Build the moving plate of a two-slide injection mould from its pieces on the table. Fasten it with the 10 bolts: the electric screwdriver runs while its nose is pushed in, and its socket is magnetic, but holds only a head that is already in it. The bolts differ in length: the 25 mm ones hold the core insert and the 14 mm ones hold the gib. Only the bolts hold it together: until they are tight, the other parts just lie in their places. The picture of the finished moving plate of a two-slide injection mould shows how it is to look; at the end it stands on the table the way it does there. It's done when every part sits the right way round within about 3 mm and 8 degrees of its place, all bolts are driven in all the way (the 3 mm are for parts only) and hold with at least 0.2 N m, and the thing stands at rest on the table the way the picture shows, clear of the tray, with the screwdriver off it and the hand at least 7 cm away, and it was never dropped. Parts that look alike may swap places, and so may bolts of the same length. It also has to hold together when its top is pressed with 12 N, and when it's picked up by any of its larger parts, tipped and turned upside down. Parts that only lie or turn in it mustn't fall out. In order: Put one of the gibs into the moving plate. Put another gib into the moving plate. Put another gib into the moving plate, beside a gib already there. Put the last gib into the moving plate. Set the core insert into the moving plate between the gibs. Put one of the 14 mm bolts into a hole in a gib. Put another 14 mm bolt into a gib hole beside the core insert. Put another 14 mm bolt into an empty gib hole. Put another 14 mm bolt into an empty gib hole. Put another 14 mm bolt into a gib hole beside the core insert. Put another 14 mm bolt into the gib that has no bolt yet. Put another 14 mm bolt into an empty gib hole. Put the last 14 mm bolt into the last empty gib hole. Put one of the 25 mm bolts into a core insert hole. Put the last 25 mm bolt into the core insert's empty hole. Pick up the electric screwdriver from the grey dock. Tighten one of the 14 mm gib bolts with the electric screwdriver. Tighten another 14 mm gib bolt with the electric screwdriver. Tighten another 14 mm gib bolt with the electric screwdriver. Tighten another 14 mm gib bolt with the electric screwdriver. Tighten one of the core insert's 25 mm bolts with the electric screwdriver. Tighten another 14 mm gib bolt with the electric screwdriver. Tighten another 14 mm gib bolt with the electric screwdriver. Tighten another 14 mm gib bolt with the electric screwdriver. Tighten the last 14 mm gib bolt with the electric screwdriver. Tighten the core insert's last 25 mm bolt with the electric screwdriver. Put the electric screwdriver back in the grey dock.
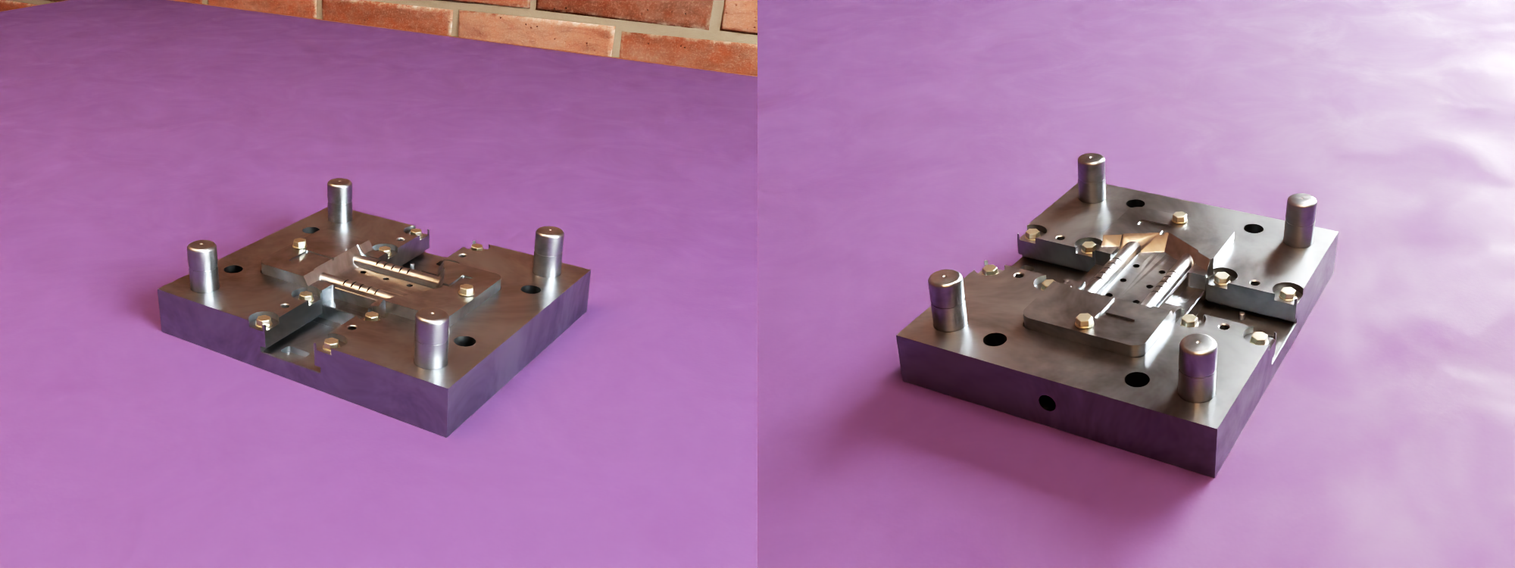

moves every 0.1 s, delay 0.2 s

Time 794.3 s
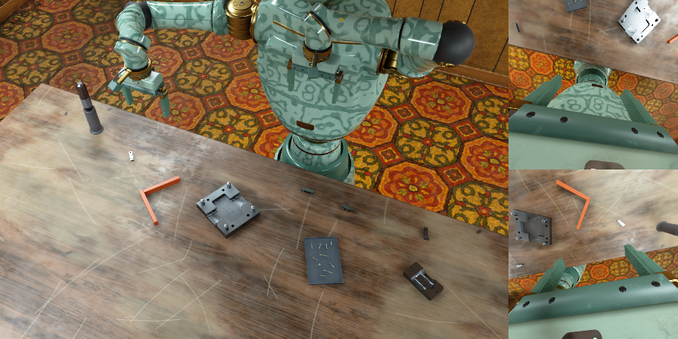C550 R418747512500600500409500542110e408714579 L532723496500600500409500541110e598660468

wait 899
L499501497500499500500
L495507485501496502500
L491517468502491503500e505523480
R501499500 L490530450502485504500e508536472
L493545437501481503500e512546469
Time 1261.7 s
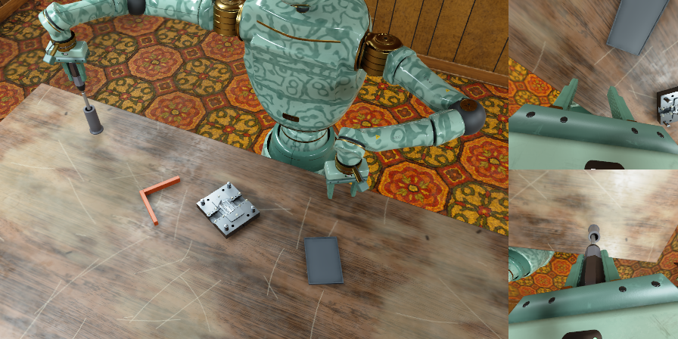C550 R355756558499600501400499508029e399722611 L556788463500600500401500489055e626722475

R538499469
R540501468499500499500
R541503467
R541502466e497494483
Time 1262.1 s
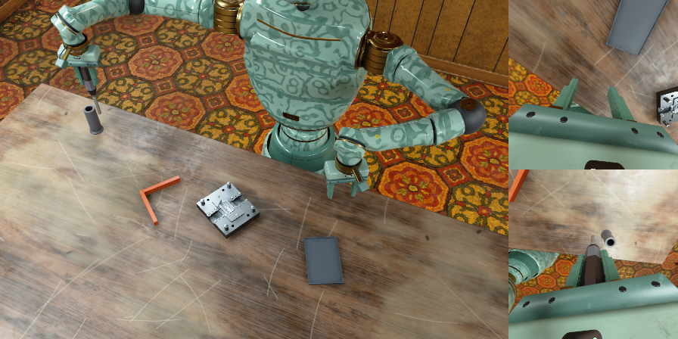C550 R371754545499600501400499508029e398720607 L556788463500600500401500489055e626721475

R541502466
R541501466
R541502466e498492474
R540502466
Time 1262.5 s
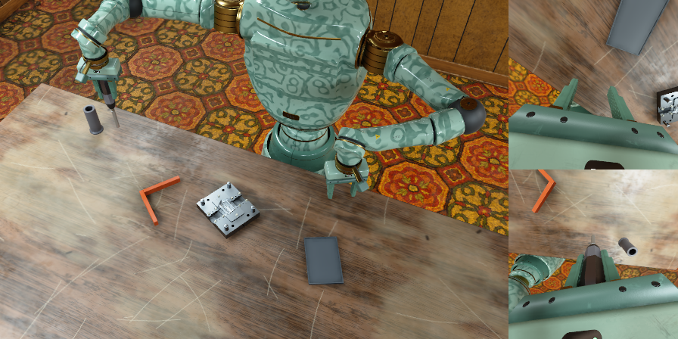C550 R386755533499600501400499508029e398718602 L556788463500600500401500489055e626721475

R540502467
R540502468
R541502467499501500500e504490466
R540501467 Le501503499
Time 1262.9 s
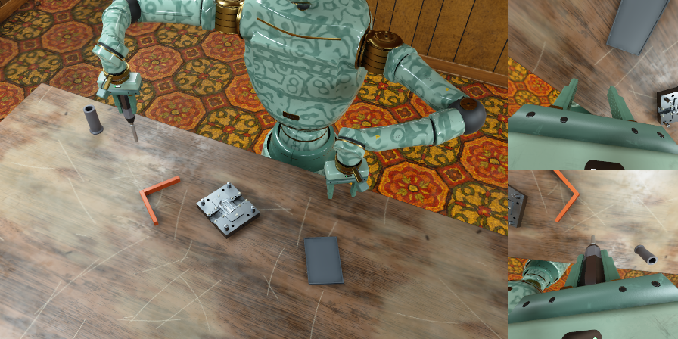C550 R404756517500600501400500508029e398714586 L556788463500600500401500489055e626721475

R539501468e508491463
R539502467 Le501503499
R540499466e513489460
R541503467
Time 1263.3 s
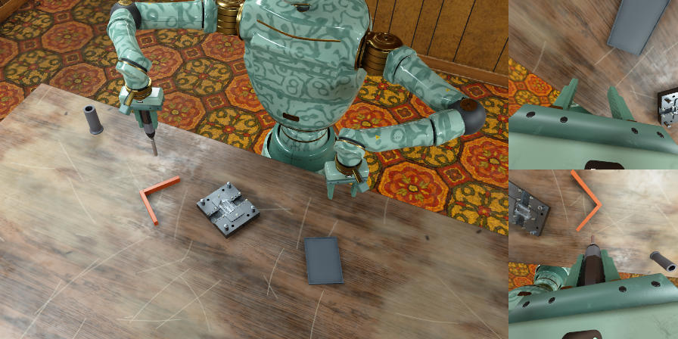C550 R419757504499600501400499508029e400712575 L556788462500600500401500489055e626721475

R540499465
R541501468
R540502469
R539503468
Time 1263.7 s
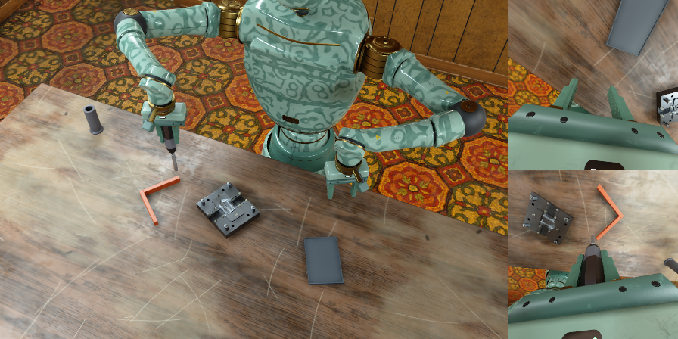C550 R436758490499600501400499508029e406708557 L556788462500600500401500489055e626722475

R539503467
R539502468
R535505471
R528512477
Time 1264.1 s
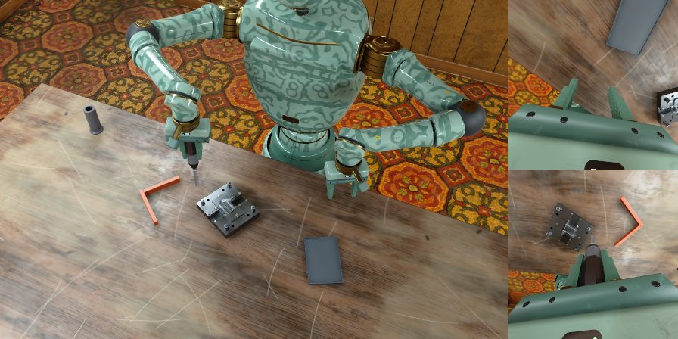C550 R453760477500600501400499509029e417707541 L556788462500600500401500489055e626722475

R518519485
R508525493
R502523499
R500516501
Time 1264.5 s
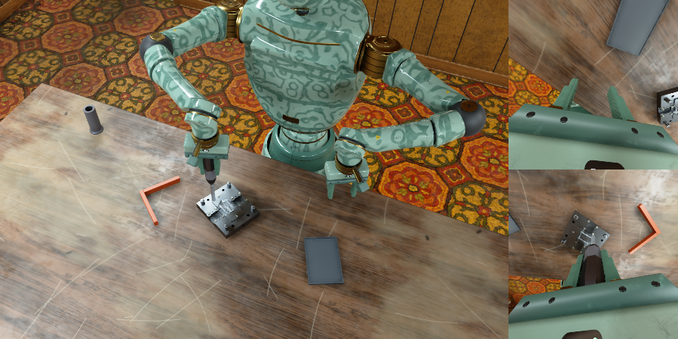C550 R463768468499600500400499509029e428712530 L556788462500600500401500489055e626722475

R500508501
R500503501
R500501501
hold
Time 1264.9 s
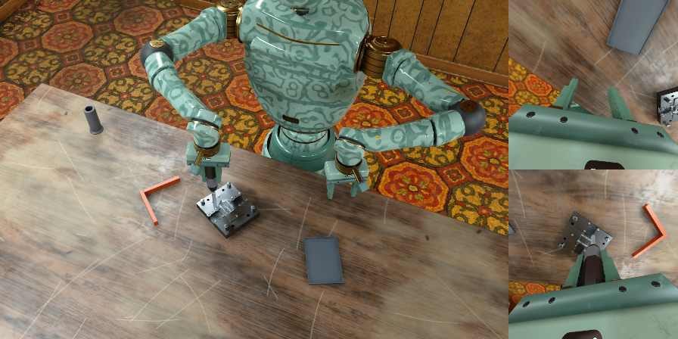C550 R463773468500600500400500508029e428715530 L556788462500600500401500489055e626722475

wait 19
R500499501
R500500502
R500502504
R501503505
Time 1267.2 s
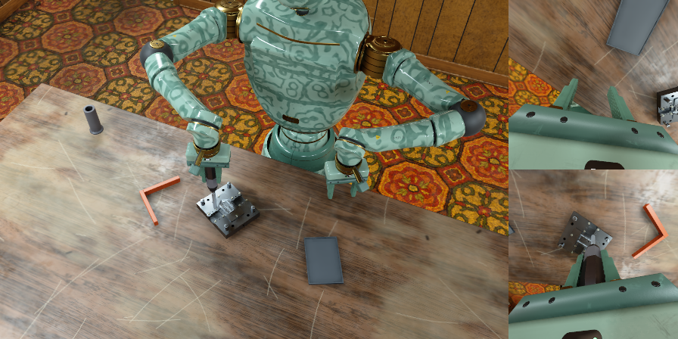C550 R463773468500600500400500508029e427715530 L556788462500600500401500489055e626722475

R501503505
R500503504
R500503502
R500503501
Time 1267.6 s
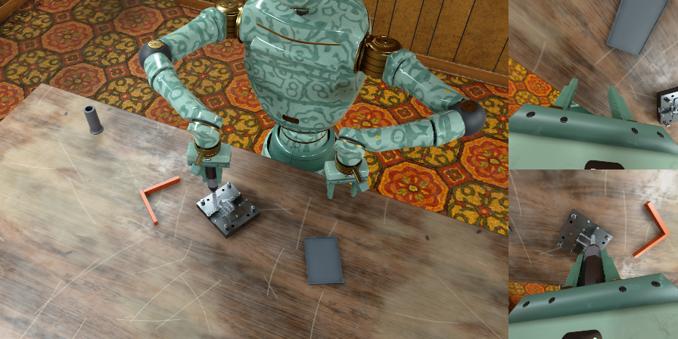C550 R463775470500600500400500508029e426716530 L556788462500600500401500489055e626722475

R501502501
R500501501
R500501501
hold
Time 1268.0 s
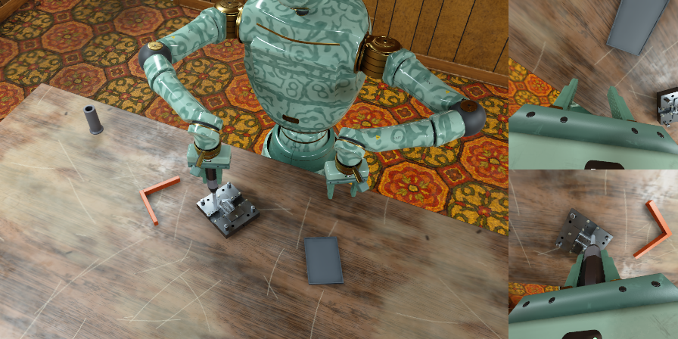C550 R463777470500600500400500508029e426717530 L556788462500600500401500489055e626722475

R501500501
R500500501
R500501501
R500501501
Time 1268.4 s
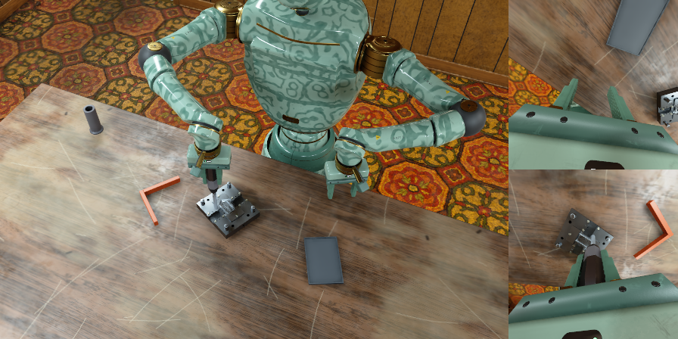C550 R463778470500600500400500508029e426717531 L556788462500600500401500489055e626722475

R501503501
R501504500
hold
R500504501
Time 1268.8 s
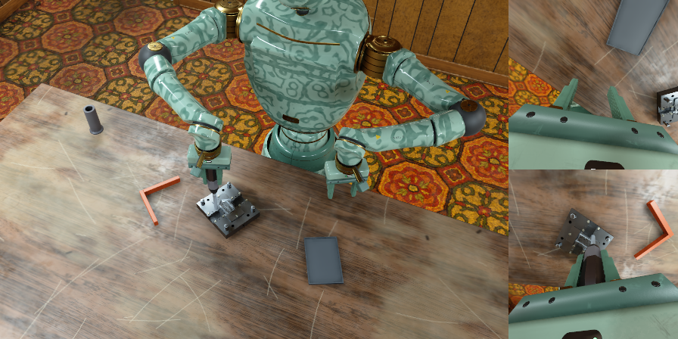C550 R464778470500600500400500508029e426718531 L556788463500600500401500489055e626722475

hold
hold
hold
hold
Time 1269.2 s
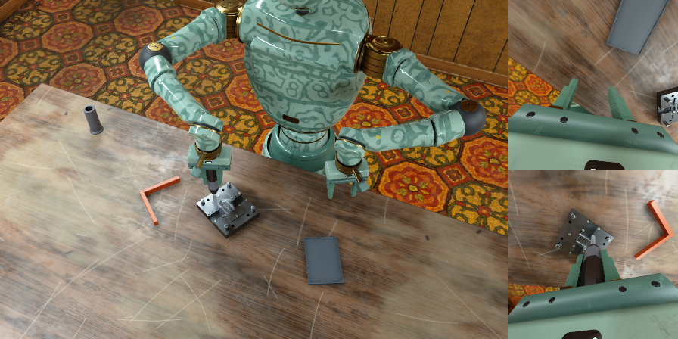C550 R464778470500600500400500508029e426718530 L556788463500600500401500489055e626722475

hold
R500504500
hold
hold
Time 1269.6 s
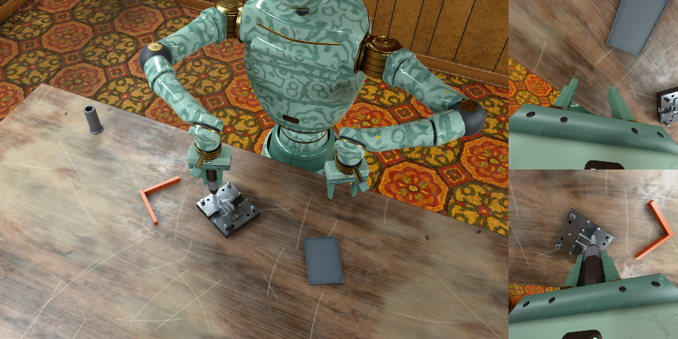C550 R464779470500600500400500508029e426718530 L556788463500600500401500489055e626722475

hold
hold
hold
hold
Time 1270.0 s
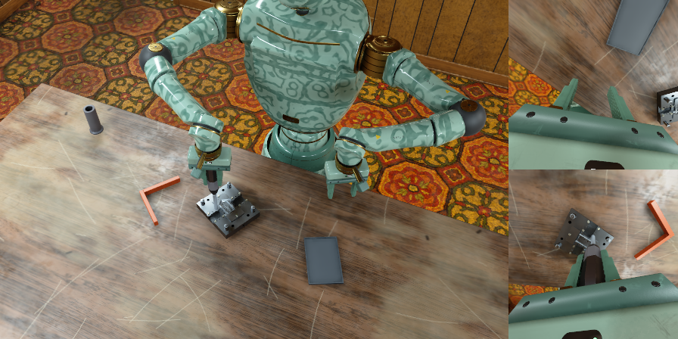C550 R464779470500600500400500508029e426718530 L556788463500600500401500489055e626722475

R500504501
hold
hold
hold
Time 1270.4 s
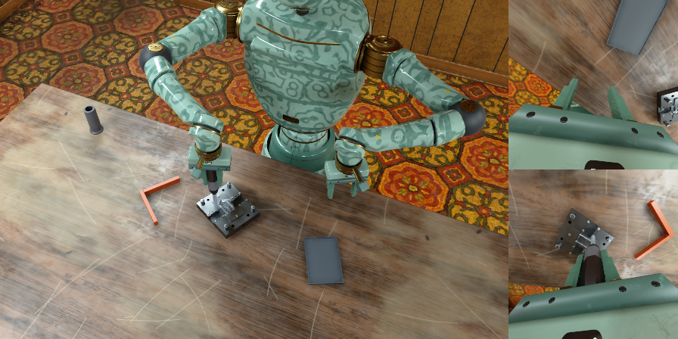C550 R464779470500600500400500508029e426718530 L556788463500600500401500489055e626722475

hold
hold
hold
hold
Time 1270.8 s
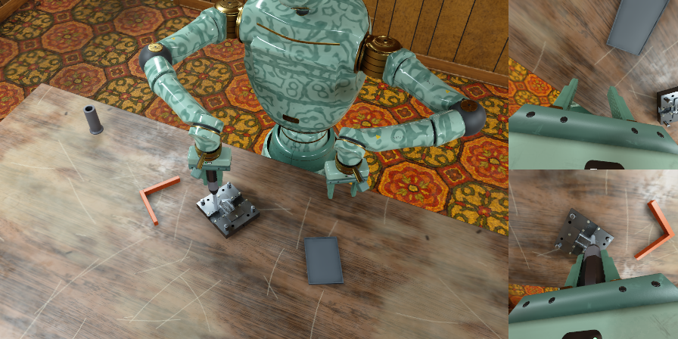C550 R464779470500600500400500508029e426718530 L556788463500600500401500489055e626722475

hold
R500504501
hold
hold
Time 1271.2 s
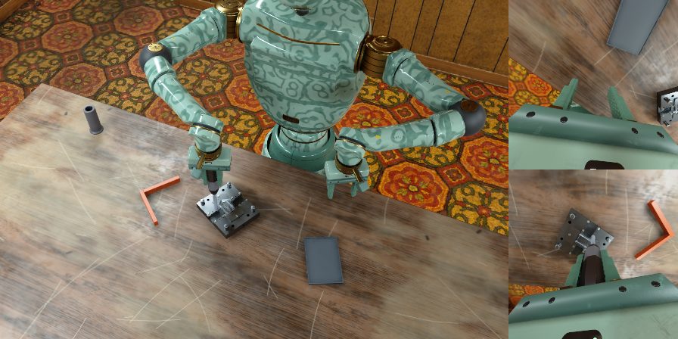C550 R464779470500600500400500508029e426718530 L556788463500600500401500489055e626722475

hold
hold
hold
hold
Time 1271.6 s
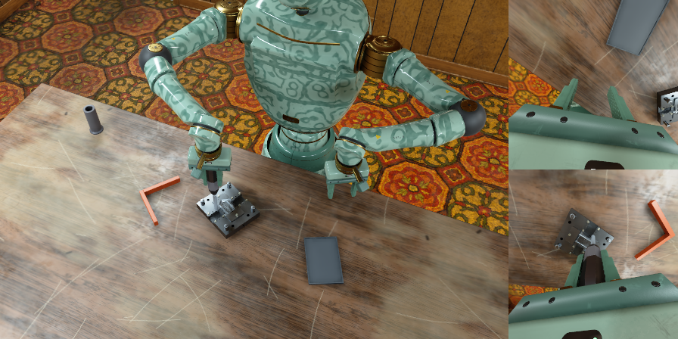C550 R464779470500600500400500508029e426718530 L556788463500600500401500489055e626722475

R500504500
hold
hold
R500503501
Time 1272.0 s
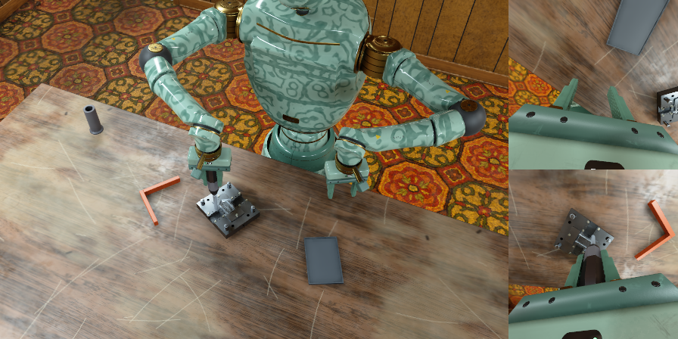C550 R464779470500600500400500508029e426718530 L556788463500600500401500489055e626722475

hold
hold
hold
R500504501
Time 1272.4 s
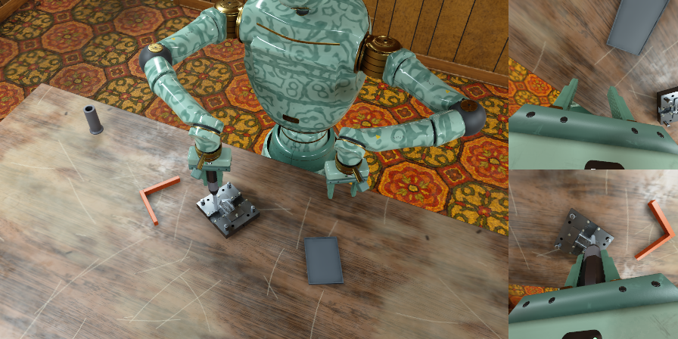C550 R464779470500600500400500508029e426718530 L556788463500600500401500489055e626722475

hold
hold
hold
hold
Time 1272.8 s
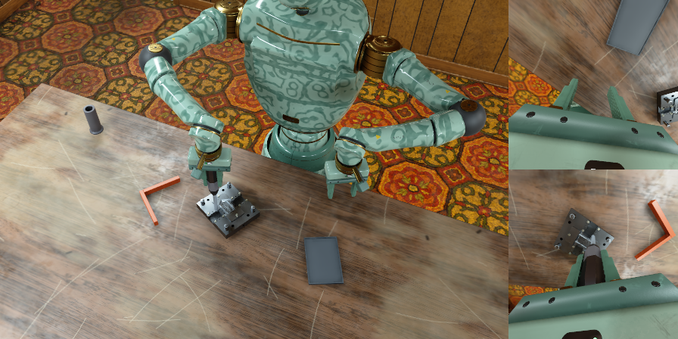C550 R464780470500600500400500508029e426719530 L556788463500600500401500489055e626722475

hold
hold
R500504501
hold
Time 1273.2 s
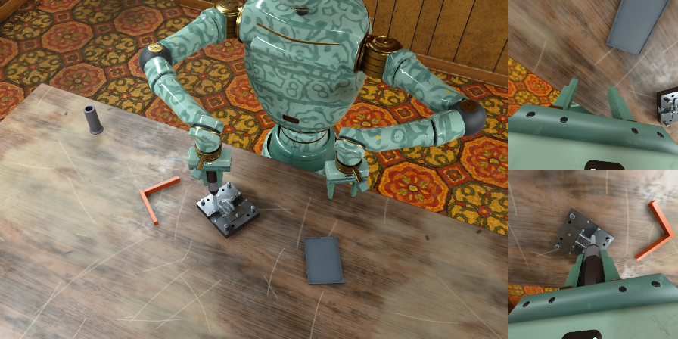C550 R463780470500600500400500508029e426719530 L556788463500600500401500489055e626722475

hold
hold
hold
hold
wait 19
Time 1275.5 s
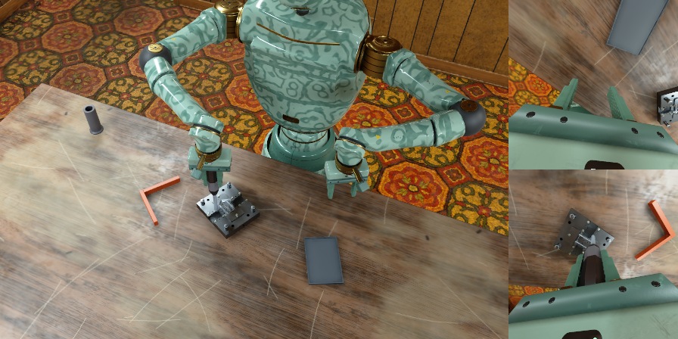C550 R464780470500600500400500508029e426719530 L556788463500600500401500489055e626722475

hold
hold
hold
hold
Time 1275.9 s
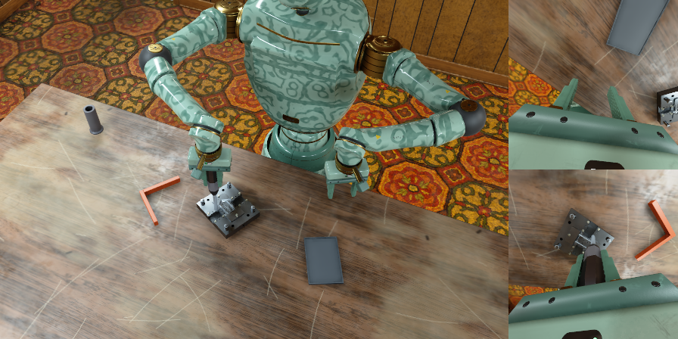C550 R464780470500600500400500508029e426719530 L556788463500600500401500489055e626722475

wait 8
R500503501
R500501501
R500497501
R499491500
R496487498
R491482492
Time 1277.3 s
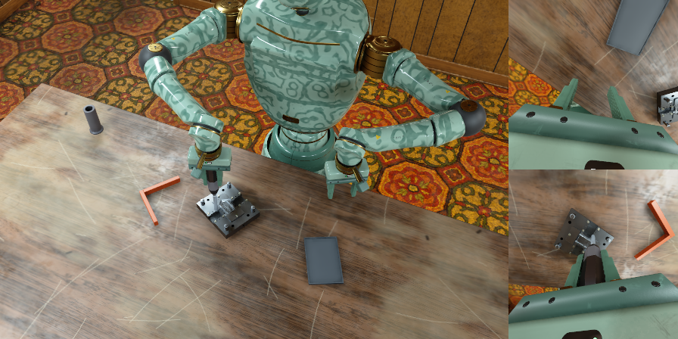C550 R463779470500600500400500508029e426718530 L556788462500600500401500489055e626722475

R489486489
R490493489500501500500
R492498492
R495499495
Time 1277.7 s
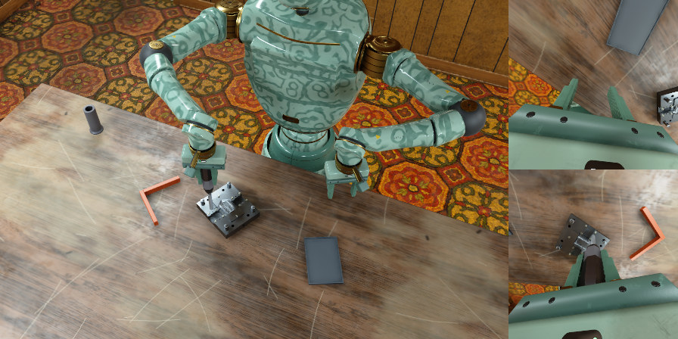C550 R459774466500600500400500509029e427716529 L556788462500600500401500489055e626722475

hold
R500499500
hold
hold
hold
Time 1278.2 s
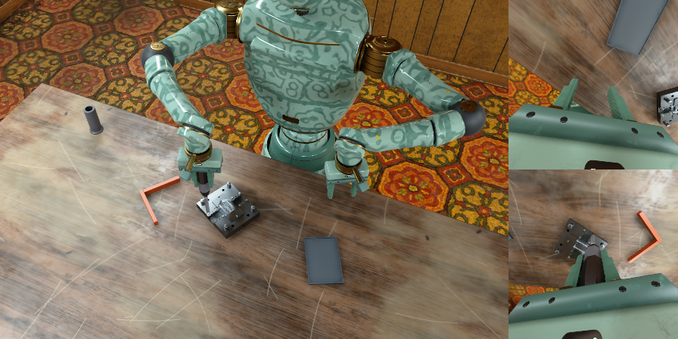C550 R458774464500600500400500509029e428716529 L556788462500600500401500489055e626722475

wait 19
R500500502
R500502503
R500503504
R500503503
R500504502
R500504501
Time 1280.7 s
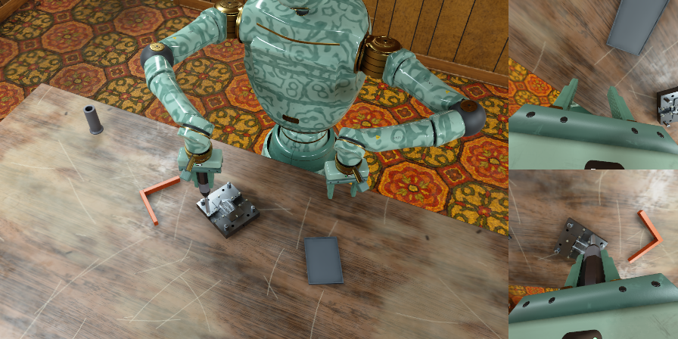C550 R458775465500600500400500509029e427717529 L556788462500600500401500489055e626722475

R500502501
R500501501
hold
R500500501
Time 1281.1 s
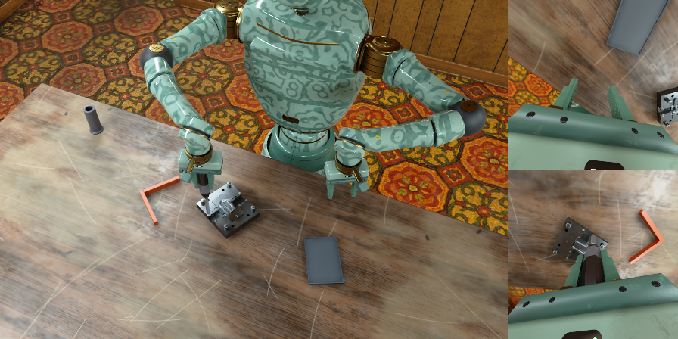C550 R458777466500600500400500509029e427718530 L556788462500600500401500489055e626722475

R500500501
R500501501
R500501500
R500502500
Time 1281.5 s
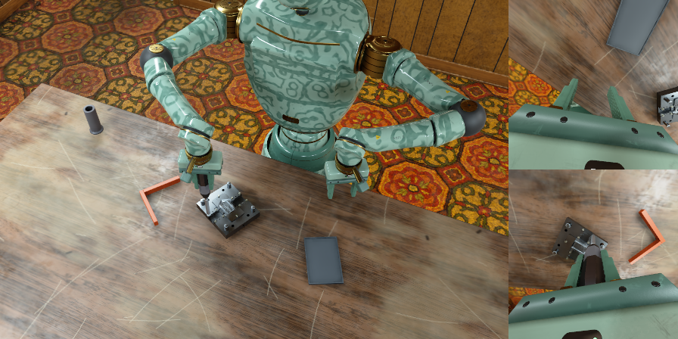C550 R458778466500600500400500509029e427718530 L556788462500600500401500489055e626722475

R501503500
hold
R500503501
R500504501
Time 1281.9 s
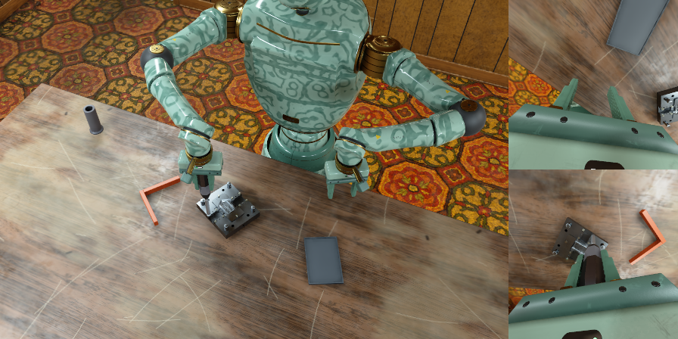C550 R458778465500600500400500509029e427719529 L556788463500600500401500489055e626722475

hold
hold
hold
hold
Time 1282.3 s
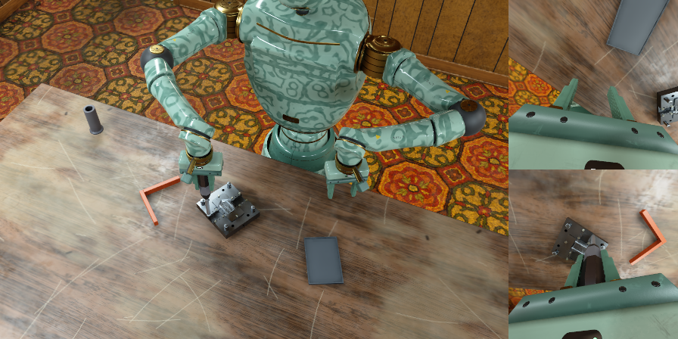C550 R458778466500600500400500509029e427719529 L556788463500600500401500489055e626722475

hold
hold
R500503501
hold
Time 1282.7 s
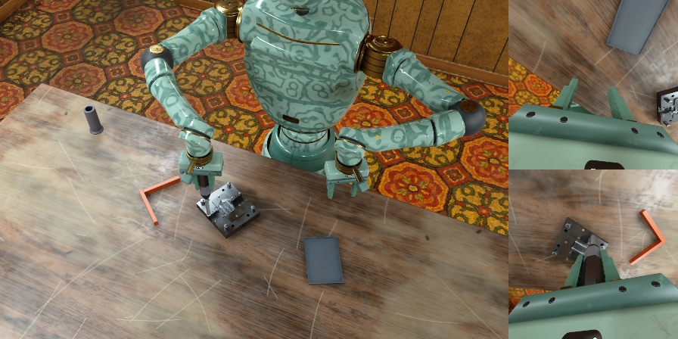C550 R458778466500600500400500509029e427719529 L556788463500600500401500489055e626722475

hold
R500503500
hold
hold
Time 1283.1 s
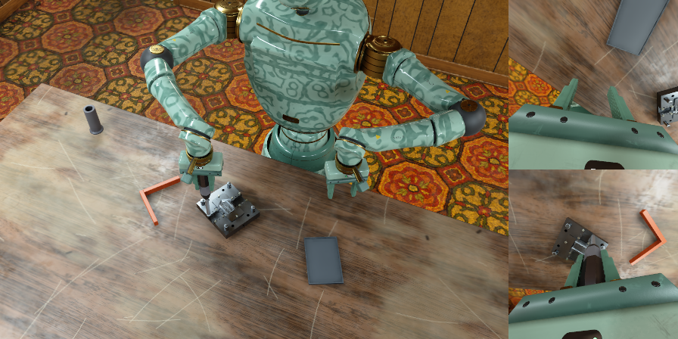C550 R458779466500600500400500509029e427719529 L556788463500600500401500489055e626722475

R500503501
hold
R500503501
hold
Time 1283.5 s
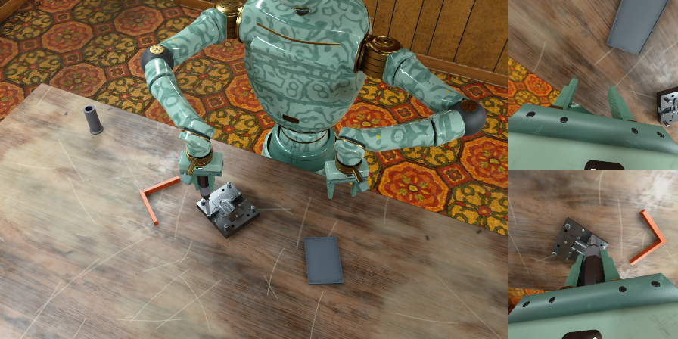C550 R458779466500600500400500509029e427719529 L556788463500600500401500489055e626722475

hold
R500503501
hold
R500504500
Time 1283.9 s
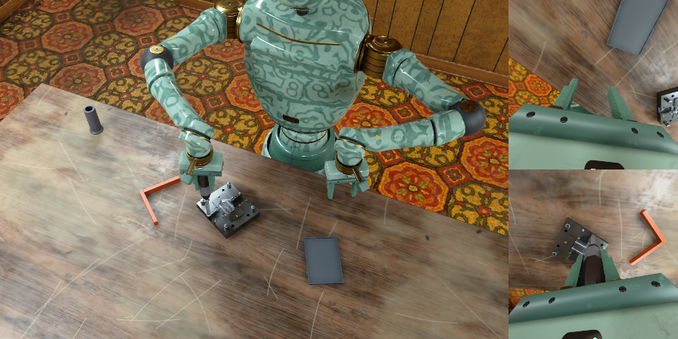C550 R458779466500600500400500509029e427719529 L556788463500600500401500489055e626722475

hold
R500503501
R500503501
hold
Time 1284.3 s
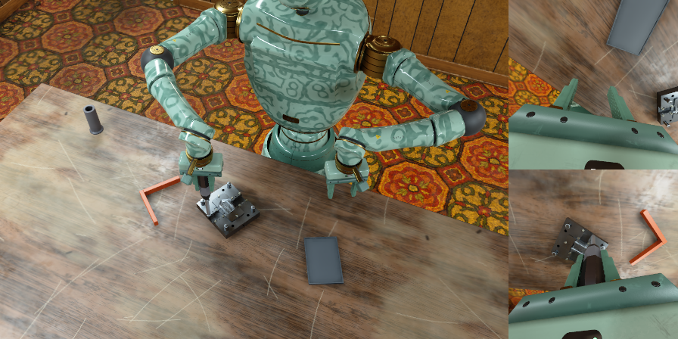C550 R458779465500600500400500509029e427719529 L556788463500600500401500489055e626722475

hold
hold
hold
R500504501
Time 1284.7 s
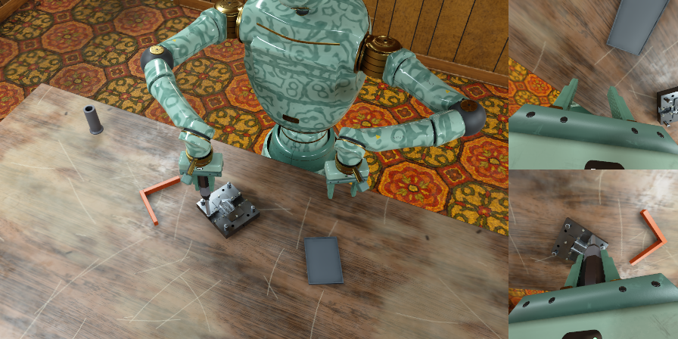C550 R458779466500600500400500509029e427719529 L556788463500600500401500489055e626722475

hold
hold
hold
hold
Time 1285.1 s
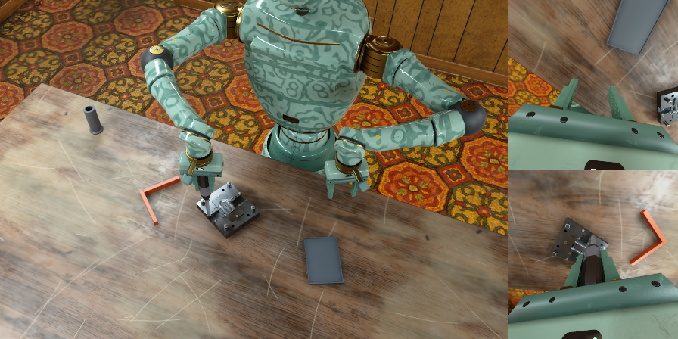C550 R458779466500600500400500509029e427720529 L556788463500600500401500489055e626722475

hold
hold
hold
hold
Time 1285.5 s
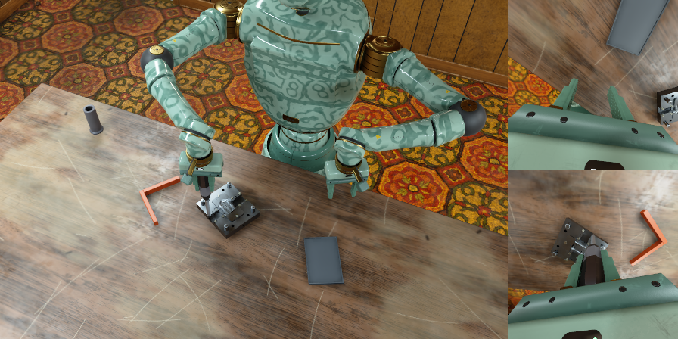C550 R458779466500600500400500509029e427720529 L556788463500600500401500489055e626722475

R500504501
hold
hold
hold
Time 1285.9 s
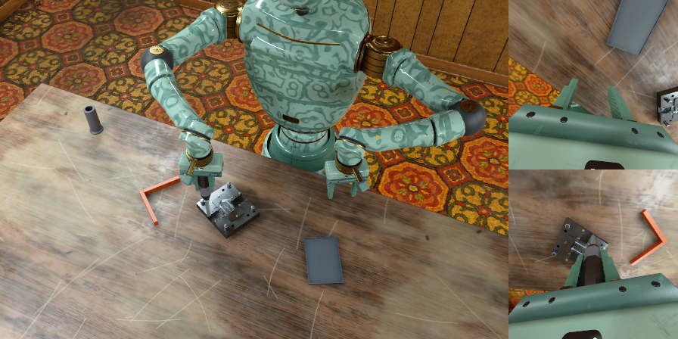C550 R458780466500600500400500509029e427720529 L556788463500600500401500489055e626722475

hold
hold
R500504500
hold
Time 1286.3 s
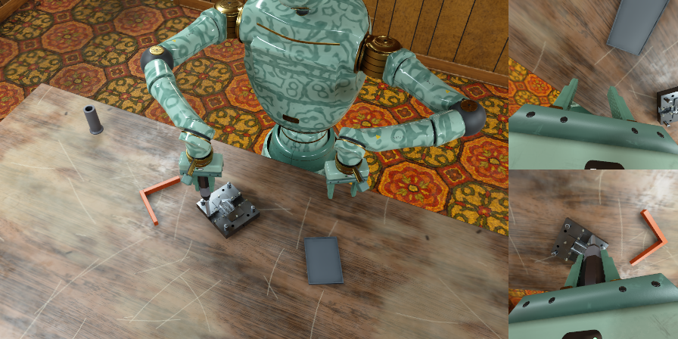C550 R458780466500600500400500509029e427720529 L556788463500600500401500489055e626722475

hold
hold
hold
hold
